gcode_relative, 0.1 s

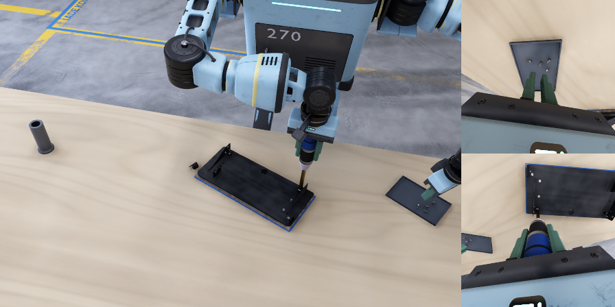R 394 64 160, -1 0 -100, -11 -99 0, 35. L 362 399 49, -19 -17 -97, 67 -74 0, 12. Base. Camera 1185 43 959, -67 -15 -72, -23 97 1

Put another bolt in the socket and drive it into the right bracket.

T1 G91 G1 X0.0 Y0.0 Z3.0 A0.0 B0.0 C0.0 S25.1
